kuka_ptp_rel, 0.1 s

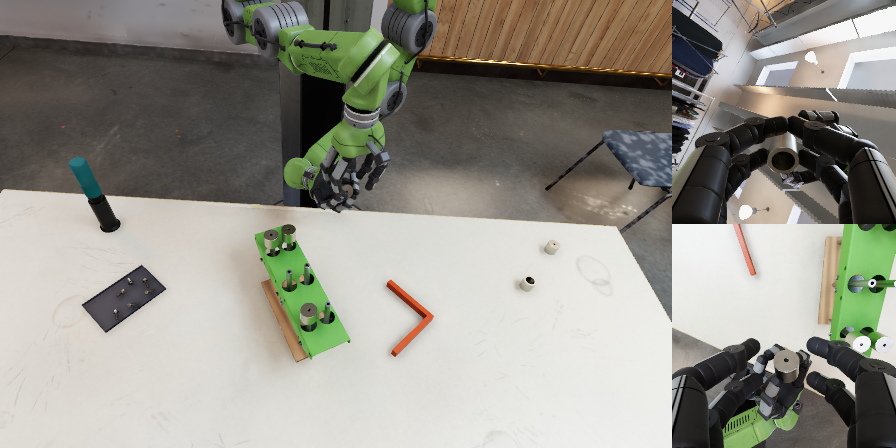R joints -33 13 79 19 124 143 -143, 503 75 1041, 0 0 -100, 50 -87 0, 41, tips 18 -29 147, 18 28 147, -18 29 147, -18 -29 147. L joints -49 -3 9 62 -84 -113 12, 473 70 987, 75 44 50, -65 37 66, 0, tips 18 8 142, 18 -4 140, -18 -20 146, -18 20 146. Torso joints 758. Base. Camera 1100 17 1591, -66 4 -75, -2 100 7

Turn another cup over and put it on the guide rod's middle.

R: PTP_REL {A1 0.05, A2 -0.11, A3 -0.64, A4 0.43, A5 0.46, A6 -0.58, A7 0.15}
R: GRIP(41.4)
